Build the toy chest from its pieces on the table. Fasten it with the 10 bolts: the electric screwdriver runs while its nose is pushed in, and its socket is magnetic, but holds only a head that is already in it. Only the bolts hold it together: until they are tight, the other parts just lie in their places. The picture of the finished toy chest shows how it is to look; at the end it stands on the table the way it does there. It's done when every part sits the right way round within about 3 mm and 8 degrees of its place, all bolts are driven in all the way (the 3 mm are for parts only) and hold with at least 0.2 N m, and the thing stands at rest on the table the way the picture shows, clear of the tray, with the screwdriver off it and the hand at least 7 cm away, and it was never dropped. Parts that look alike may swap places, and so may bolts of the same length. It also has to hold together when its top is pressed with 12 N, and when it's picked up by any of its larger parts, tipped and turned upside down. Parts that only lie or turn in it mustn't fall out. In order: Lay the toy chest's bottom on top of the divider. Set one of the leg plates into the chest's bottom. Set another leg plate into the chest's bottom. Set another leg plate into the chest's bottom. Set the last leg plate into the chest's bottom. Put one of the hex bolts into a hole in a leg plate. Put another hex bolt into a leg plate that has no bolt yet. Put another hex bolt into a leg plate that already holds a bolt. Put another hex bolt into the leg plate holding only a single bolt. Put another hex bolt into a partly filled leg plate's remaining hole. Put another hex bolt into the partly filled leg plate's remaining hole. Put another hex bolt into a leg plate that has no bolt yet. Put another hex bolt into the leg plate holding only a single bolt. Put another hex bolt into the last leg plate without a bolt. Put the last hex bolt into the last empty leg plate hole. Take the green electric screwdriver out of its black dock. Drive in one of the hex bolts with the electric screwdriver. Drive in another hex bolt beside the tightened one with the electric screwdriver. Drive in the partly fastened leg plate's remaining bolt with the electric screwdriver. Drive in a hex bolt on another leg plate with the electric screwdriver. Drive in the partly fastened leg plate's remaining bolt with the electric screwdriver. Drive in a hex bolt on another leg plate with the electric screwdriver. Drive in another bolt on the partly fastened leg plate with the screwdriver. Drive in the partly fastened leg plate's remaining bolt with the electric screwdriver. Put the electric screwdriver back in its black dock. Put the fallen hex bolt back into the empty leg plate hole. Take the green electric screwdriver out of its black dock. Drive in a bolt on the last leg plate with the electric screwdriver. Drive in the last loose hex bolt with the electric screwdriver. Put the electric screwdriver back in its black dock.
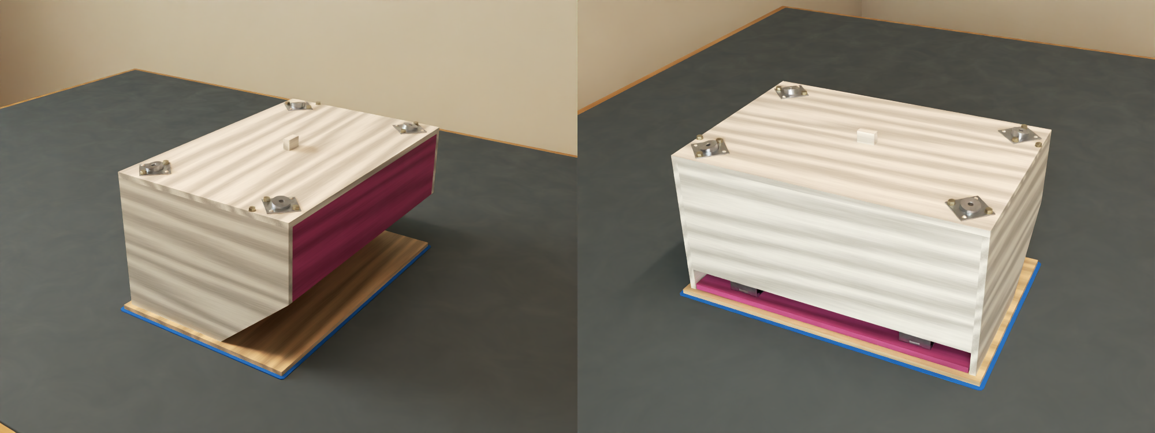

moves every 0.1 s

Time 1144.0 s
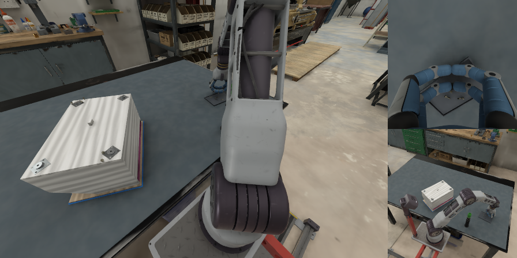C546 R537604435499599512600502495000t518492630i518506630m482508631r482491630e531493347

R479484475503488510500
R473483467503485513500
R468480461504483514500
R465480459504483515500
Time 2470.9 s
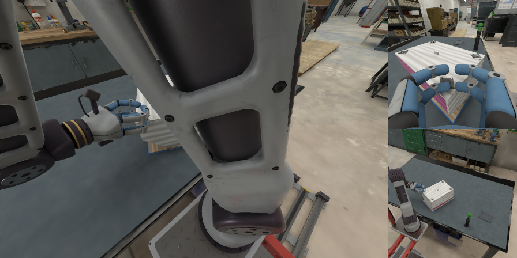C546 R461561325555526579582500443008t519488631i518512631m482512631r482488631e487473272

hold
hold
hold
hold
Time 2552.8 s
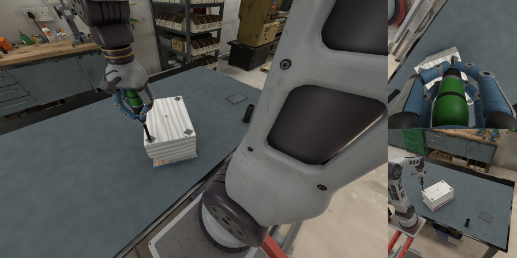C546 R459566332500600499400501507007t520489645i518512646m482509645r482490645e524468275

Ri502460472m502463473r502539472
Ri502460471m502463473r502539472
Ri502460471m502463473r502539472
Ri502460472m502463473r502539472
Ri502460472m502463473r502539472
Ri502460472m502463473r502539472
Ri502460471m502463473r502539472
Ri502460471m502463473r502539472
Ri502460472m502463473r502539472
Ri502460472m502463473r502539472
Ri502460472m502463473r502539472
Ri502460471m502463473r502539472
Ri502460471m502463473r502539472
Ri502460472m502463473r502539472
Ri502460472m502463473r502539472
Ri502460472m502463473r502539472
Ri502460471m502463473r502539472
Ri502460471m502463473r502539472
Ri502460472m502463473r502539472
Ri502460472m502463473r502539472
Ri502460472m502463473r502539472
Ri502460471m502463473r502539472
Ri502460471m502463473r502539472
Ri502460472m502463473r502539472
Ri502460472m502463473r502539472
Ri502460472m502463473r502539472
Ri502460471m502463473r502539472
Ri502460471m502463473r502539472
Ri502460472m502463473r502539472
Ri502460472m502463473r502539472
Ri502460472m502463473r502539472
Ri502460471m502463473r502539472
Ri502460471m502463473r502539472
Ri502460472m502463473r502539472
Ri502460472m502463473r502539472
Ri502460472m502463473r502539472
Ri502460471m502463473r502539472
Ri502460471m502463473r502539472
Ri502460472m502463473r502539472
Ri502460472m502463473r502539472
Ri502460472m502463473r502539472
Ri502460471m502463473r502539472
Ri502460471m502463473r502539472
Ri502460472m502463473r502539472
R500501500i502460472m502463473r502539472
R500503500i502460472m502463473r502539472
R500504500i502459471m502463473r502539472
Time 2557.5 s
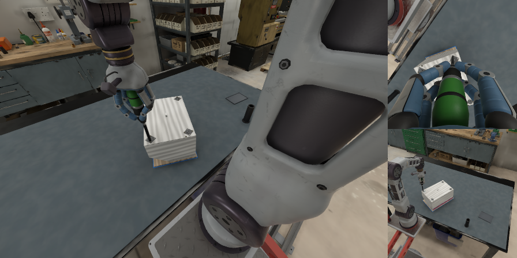C546 R459567332500600498400501507007t520489645i518512646m482509645r482490645e524468275

R500504500i502459471m502463473r502539472
R500505500i502460471m502463473r502539472
R500505500i502460471m502463473r502539472
Ri502460471m502463473r502539472
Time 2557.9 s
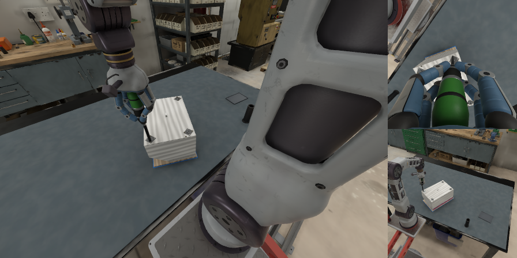C546 R459568332500600499400500507007t520489645i518512646m482509645r482490645e523468276

Ri502460471m502463473r502539472
R500503500i502460472m502463473r502539472
Ri502460472m502463473r502539472
R500504500i502460471m502463473r502539472
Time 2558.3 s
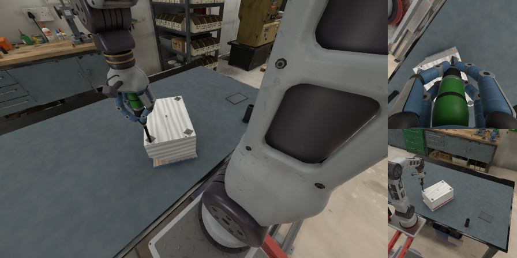C546 R458568332500600499400500507007t520489645i518512646m482509645r482490645e523468276

Ri502460471m502463473r502539472
Ri502460471m502463473r502539472
R500503500i502460472m502463473r502539472
R500504500i502460472m502463473r502539472
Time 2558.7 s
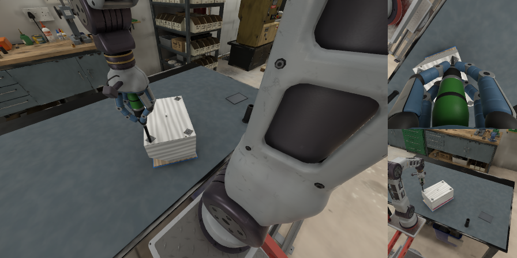C546 R458568332500600499400500507007t520489645i518512645m482509645r482490645e523468276

Ri502460471m502463473r502539472
Ri502460471m502463473r502539472
Ri502460471m502463473r502539472
R500504500i502460472m502463473r502539472
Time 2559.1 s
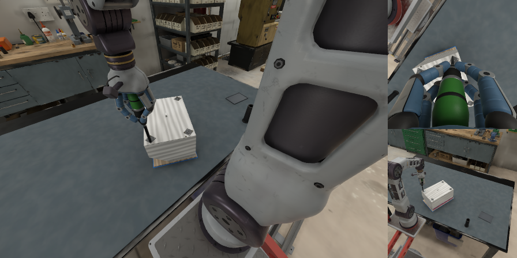C546 R458569332500600498400500507007t520489645i518512645m482509645r482490645e523468276

Ri502460472m502463473r502539472
Ri502460471m502463473r502539472
Ri502460471m502463473r502539472
Ri502460471m502463473r502539472
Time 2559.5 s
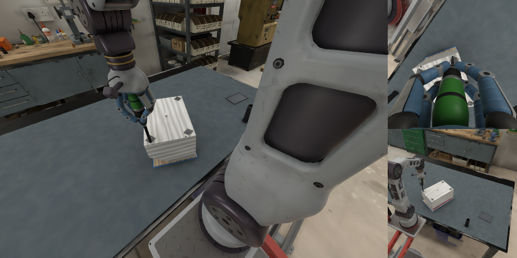C546 R458569332500600498400501507007t520489645i518512645m482509645r482490645e523468276

R500504500i502460471m502463473r502539472
Ri502460471m502463473r502539472
Ri502460471m502463473r502539472
Ri502460471m502463473r502539472
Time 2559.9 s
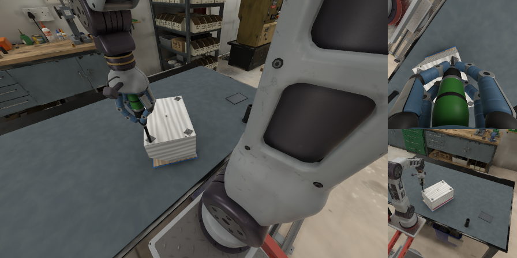C546 R458569332500600498400501507007t520489645i518512645m482509645r482490645e523468276

Ri502460471m502463473r502539472
Ri502460471m502463473r502539472
R500504499i502460472m502463474r502539472
Ri502460472m502463474r502539472
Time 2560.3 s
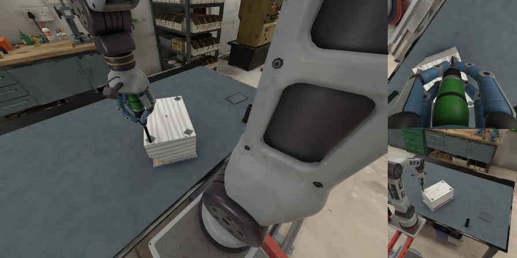C546 R458569332500600498400501507007t520489645i518512645m482509645r482490645e523468276

Ri502460471m502463473r502539472
Ri502460471m502463473r502539472
Ri502460471m502463473r502539472
R500504500i502460472m502463474r502539472
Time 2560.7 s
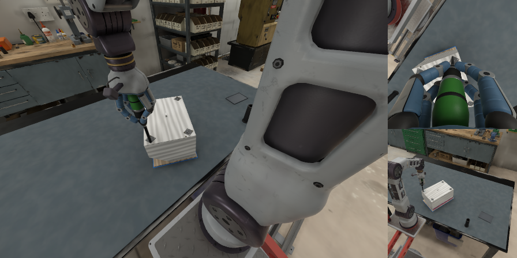C546 R458569332501600499400501507007t520489645i518512645m482509645r482490645e523468276

Ri502460472m502463474r502539472
Ri502460472m502463474r502539472
Ri502460472m502463474r502539472
Ri502460472m502463474r502539472
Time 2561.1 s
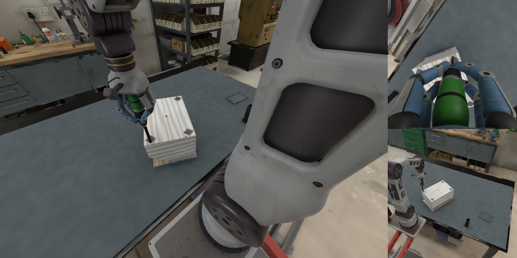C546 R458570332501600499400501507007t520489645i518512646m482509645r482490645e523468276

R500504500i502460472m502463474r502539472
Ri502460472m502463474r502539472
Ri502460472m502463474r502539472
Ri502460472m502463474r502539472
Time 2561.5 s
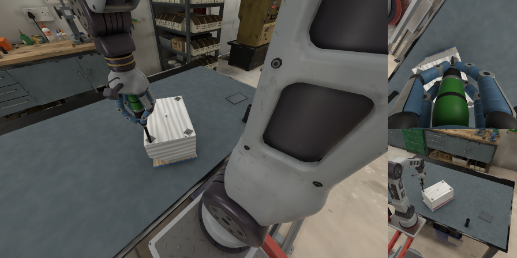C546 R458570332501600498400501507007t520489645i518512646m482509645r482490645e522468276

Ri502460472m502463474r502539472
R500504500i502460472m502463474r502539472
Ri502460472m502463474r502539472
Ri502460472m502463474r502539472
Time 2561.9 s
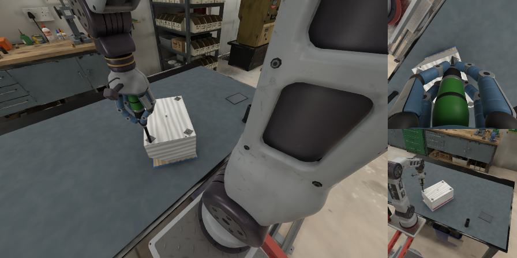C546 R458570332501600498400501507007t520489645i518512646m482509645r482490645e522468277

Ri502460472m502463474r502539472
Ri502460472m502463474r502539472
Ri502460471m502463473r502539472
Rt498527484i500460473r500538473
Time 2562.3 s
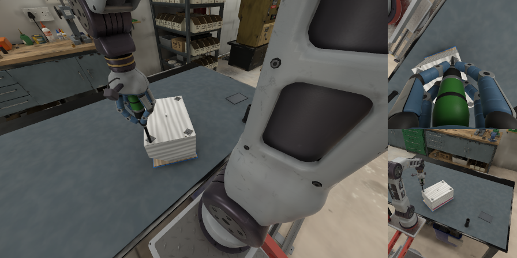C546 R458570332501600498400501507007t520489645i518512645m482509645r482491645e522468277

hold
Ri500460472
hold
hold
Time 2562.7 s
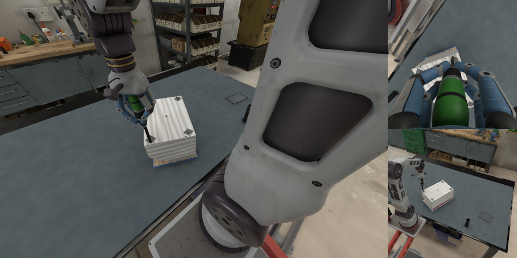C546 R458570332501600498400501507007t520489645i518512645m482509645r482490645e522468277

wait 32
Ri501460472m501463473
Ri501460472m501463473
Ri501460472m501463473r501538472
Ri501460472m501463473r501538472
Ri501460472m501463473r501538472
Ri501460472m501463473r501538472
Ri501460472m501463473r501538472
Ri501460472m501463473r501538472
Ri501460472m501463473r501538472
Ri501460472m501463473r501538472
Ri501460472m501463473r501538472
Ri501460472m501463473r501538472
Ri501460472m501463473r501538472
Ri501460472m501463473r501538472
Ri501460472m501463473r501538472
R501502499i501460472m501463473r501538472
